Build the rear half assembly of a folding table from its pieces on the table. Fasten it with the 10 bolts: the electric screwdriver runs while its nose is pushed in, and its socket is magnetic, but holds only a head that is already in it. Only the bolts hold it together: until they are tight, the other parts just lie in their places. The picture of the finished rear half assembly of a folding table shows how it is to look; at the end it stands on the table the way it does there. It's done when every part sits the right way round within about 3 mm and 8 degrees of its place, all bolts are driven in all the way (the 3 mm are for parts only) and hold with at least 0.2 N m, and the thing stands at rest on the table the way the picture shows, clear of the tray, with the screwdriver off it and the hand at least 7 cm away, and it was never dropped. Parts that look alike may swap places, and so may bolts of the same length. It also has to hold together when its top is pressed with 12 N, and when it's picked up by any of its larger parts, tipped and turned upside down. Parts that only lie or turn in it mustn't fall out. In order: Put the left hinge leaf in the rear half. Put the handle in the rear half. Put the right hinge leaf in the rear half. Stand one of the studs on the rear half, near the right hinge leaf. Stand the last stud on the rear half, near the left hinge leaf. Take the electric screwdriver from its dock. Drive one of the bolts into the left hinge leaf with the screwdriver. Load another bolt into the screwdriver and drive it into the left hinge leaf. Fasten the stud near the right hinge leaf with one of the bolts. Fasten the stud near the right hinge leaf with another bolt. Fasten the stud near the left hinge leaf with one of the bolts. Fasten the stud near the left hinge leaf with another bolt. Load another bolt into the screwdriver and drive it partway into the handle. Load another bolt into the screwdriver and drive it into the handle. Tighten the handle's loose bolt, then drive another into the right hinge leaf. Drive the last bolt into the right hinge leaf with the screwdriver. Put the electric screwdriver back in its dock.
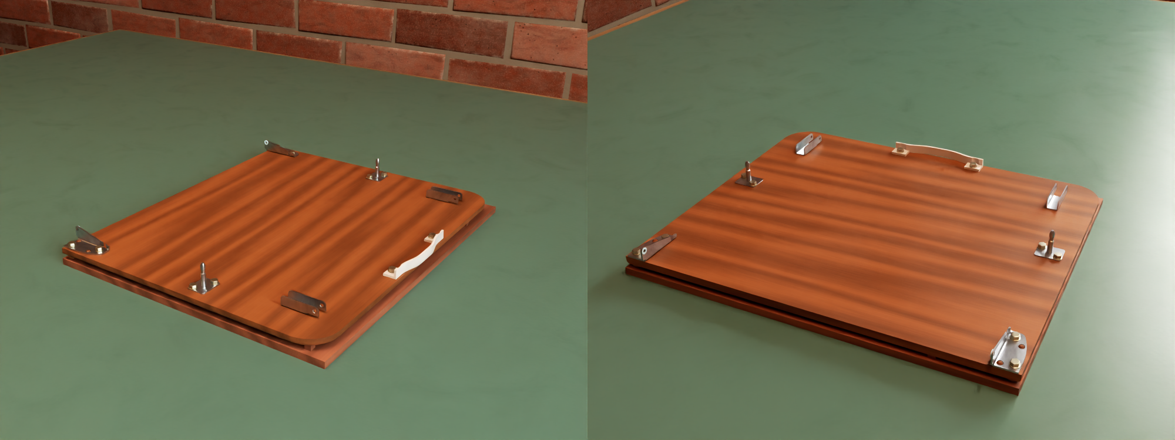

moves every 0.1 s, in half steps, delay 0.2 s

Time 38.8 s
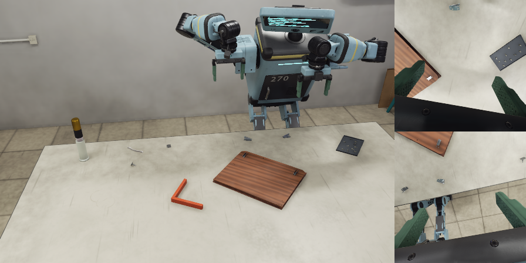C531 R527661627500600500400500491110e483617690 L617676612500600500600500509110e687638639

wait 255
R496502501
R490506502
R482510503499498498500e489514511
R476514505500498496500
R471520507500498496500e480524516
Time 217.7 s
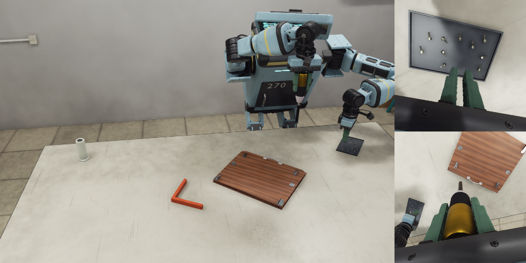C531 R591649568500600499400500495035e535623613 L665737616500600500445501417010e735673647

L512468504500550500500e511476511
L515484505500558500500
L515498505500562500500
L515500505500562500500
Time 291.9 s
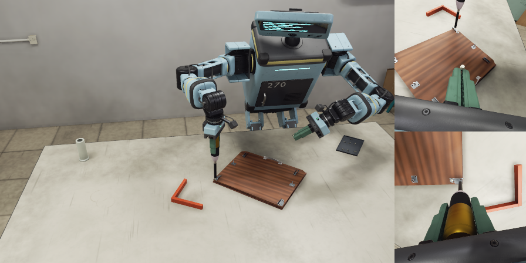C531 R509705555501600499461500408035e481657627 L590703569415553494493500600002e695688621

R531428503500512500500
R557432508500520500500
R579448515502530499500
R586452516500534500500e527472481
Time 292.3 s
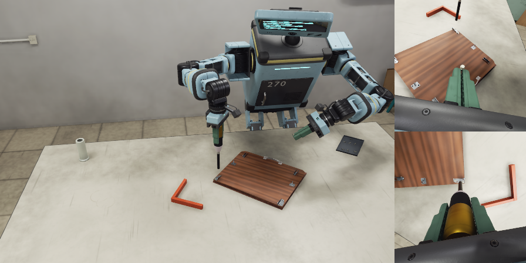C531 R516691556501600499453500412035e484651625 L590703569415553494493500600002e695688621

R584454519500534500500
R584456519500536500500
R587460516502536499500
R589458513500536500500e547468478
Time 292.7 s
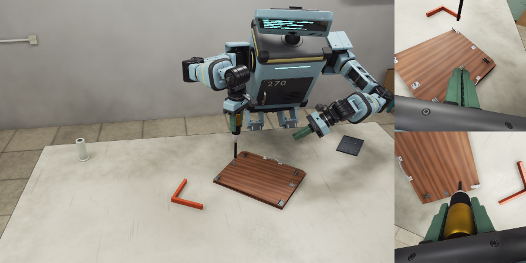C531 R537680560501600499429500429035e491646621 L590703570415553494493500600002e695687621

R589456515500536500500
R587454516500536500500
R590452512499536498500
R589460513502534499500
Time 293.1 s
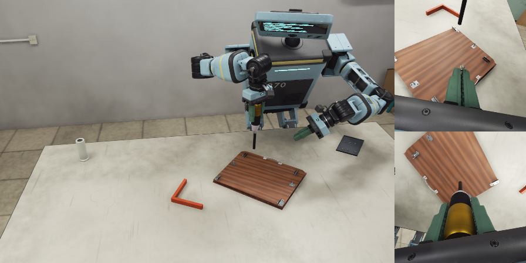C531 R554672563501600499414500448035e502639616 L590702569415553494493500600002e695688621

R589458513500534500500e566464483
R590456512500536500500
R591458514500536500500
R585468515500534500500e569472495
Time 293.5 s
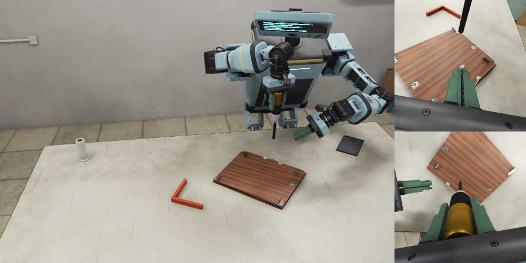C531 R574663565500600500404500473035e517632612 L590702569415553494493500600002e695688621

R572480515500530500500
R545502511500518500500
R519518504499508498500
R504518500
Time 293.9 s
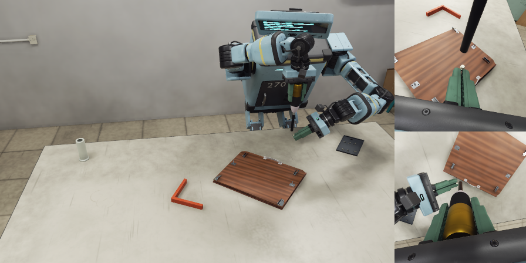C531 R589659568500600500400500494035e529628610 L590703569415553494493500600002e695688621

R500506500500500500500
hold
hold
hold
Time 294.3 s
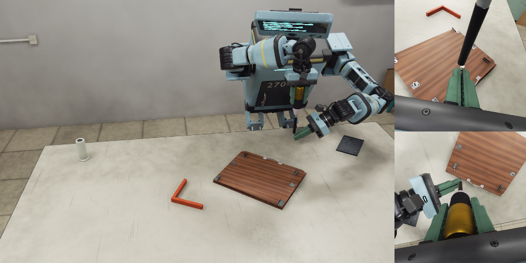C531 R590662568500600499400500495035e528630610 L590703569415553494493500600002e695688621

hold
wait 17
L501496497
L500492496
L500488496
